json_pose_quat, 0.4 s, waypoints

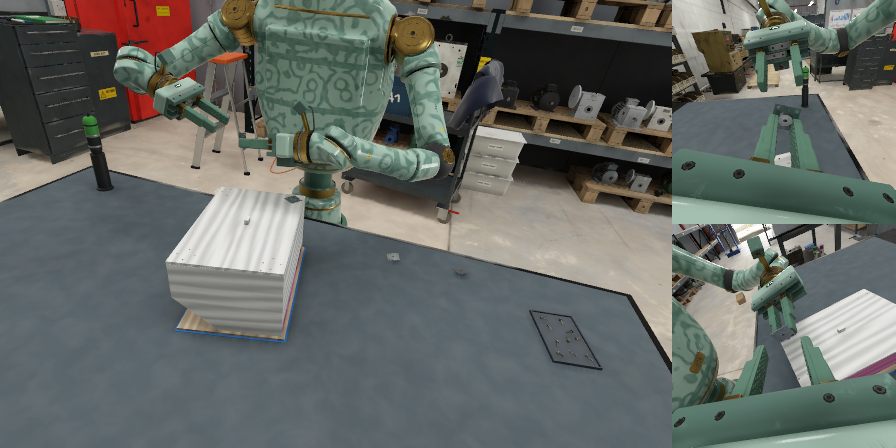R 407 -115 322, -4 91 -41, 99 -1 -12, 42. L 403 -43 287, 1 -99 -13, -96 3 -29, 16. Base. Camera 1128 355 574, -84 -20 -51, -29 95 10
{"right": {"position": [0.407, -0.115, 0.322], "rotation": [0.415, -0.618, -0.568, -0.350], "gripper": 0.042}, "left": {"position": [0.403, -0.043, 0.287], "rotation": [0.388, 0.450, -0.604, 0.531], "gripper": 0.016}, "base": [0.000, 0.000, 0.000]}

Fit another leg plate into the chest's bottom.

{"right": {"position": [0.415, -0.153, 0.317], "rotation": [0.347, -0.716, -0.553, -0.247]}, "left": {"position": [0.405, -0.051, 0.281], "rotation": [0.285, 0.377, -0.697, 0.539], "gripper": 0.012}}
